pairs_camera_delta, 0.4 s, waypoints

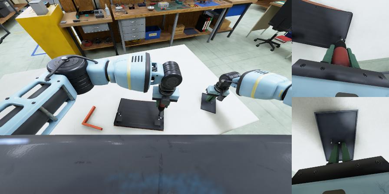R 449 19 695, 0 56 83, -98 -16 11, 10. L 85 42 510, 0 57 82, 99 9 -6, 36. Base. Head 0 56. Camera 1365, 0 -56 -83

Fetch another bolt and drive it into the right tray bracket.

R: position x=+0 y=+0 z=+0 | L: position x=+0 y=+1 z=+2 grip=-36 | base forward=+0 left=+0 turn_left=+0.0
